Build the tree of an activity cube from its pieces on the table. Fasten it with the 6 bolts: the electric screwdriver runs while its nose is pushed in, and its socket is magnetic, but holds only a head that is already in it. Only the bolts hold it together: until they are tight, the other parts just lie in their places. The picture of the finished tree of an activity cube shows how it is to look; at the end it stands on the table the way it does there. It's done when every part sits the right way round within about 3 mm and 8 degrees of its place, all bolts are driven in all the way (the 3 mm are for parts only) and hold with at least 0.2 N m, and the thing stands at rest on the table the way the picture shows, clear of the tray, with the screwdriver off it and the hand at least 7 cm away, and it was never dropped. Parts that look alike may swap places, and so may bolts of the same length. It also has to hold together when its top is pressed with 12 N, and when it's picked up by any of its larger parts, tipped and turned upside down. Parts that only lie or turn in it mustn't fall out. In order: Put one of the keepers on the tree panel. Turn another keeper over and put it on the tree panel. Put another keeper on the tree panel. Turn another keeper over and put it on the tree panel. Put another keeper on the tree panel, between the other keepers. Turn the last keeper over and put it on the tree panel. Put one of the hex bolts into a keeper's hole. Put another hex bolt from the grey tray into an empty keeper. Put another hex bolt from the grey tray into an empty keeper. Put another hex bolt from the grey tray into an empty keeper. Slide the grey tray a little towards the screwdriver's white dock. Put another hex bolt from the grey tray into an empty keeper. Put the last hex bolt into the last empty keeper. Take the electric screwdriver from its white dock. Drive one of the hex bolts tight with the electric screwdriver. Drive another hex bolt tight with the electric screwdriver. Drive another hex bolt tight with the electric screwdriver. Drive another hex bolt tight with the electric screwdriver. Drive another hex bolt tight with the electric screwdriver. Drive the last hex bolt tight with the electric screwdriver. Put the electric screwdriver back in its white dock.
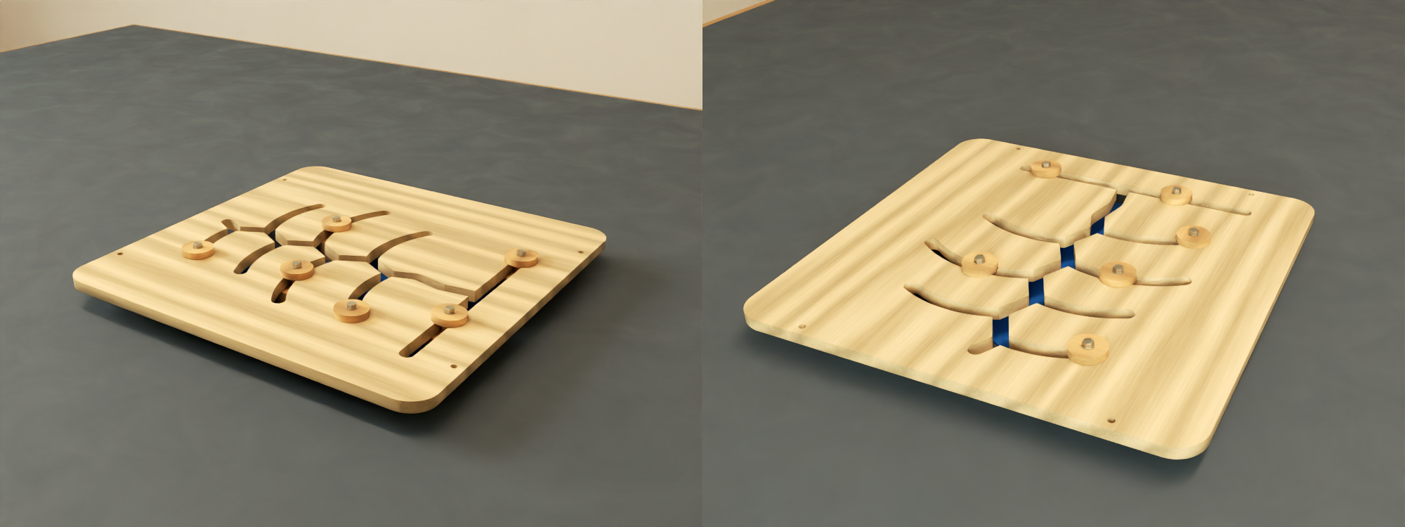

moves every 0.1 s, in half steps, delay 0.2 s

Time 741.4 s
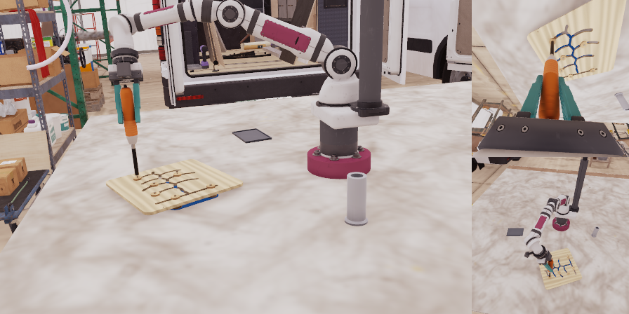C518 R430566535505591459599500511031

R500502500
R500498500
hold
hold
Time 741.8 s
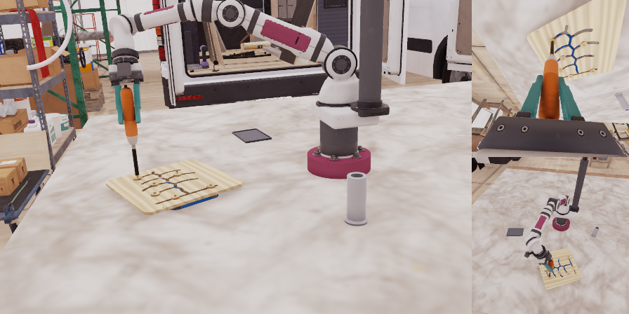C518 R430566535505591459599500511031

hold
hold
hold
R500500500
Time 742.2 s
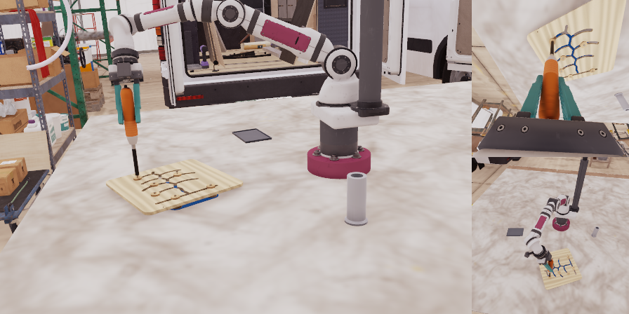C518 R430566535505591459599500511031

hold
hold
hold
hold
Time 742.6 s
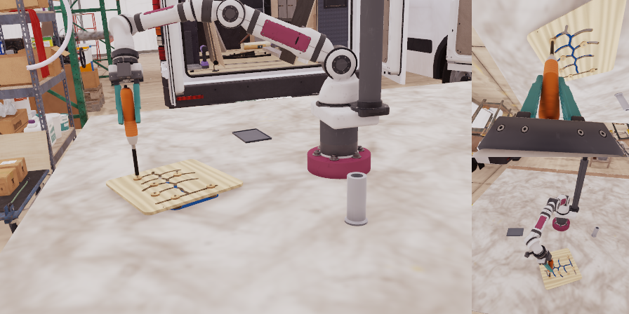C518 R430566535505591459599500511031

hold
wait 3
R500496500
R500494500
hold
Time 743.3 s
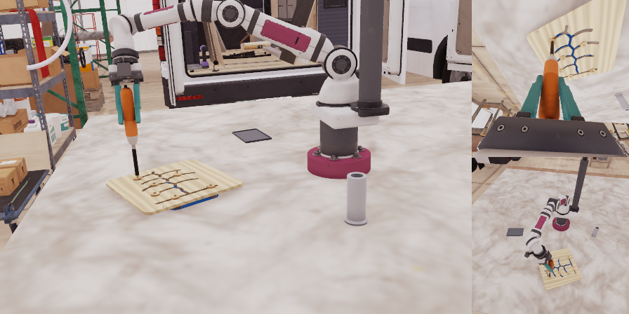C518 R430566535505591459599500511031

hold
R500500500
R500502500
R500502500
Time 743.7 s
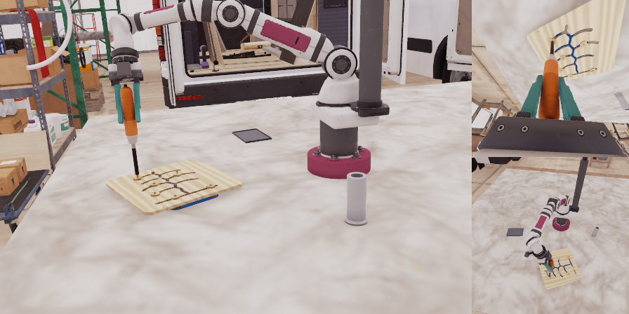C518 R430566535505591459599500511031

R500502500
hold
hold
hold
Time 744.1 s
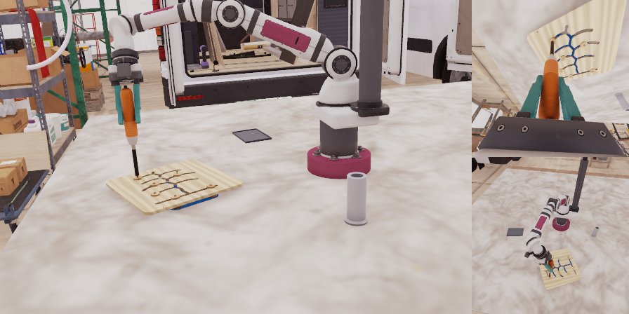C518 R430566535505591459599500511031

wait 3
R502504501
R502506501
R500506500
R500508500
hold
R500506500
